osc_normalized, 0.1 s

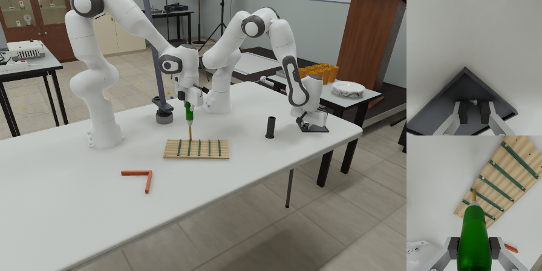R 305 -13 206, 1 -3 -100, 100 0 1, 36. L 521 614 16, 0 0 -100, -98 -18 0, 15. Camera 1429 -676 786, -73 48 -49, 55 83 0

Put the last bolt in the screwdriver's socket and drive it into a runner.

[0.000, 0.000, 0.000, 0.000, 0.000, 0.000, 0.99, 0.000, 0.000, 0.000, 0.000, 0.000, 0.000, 0.62]
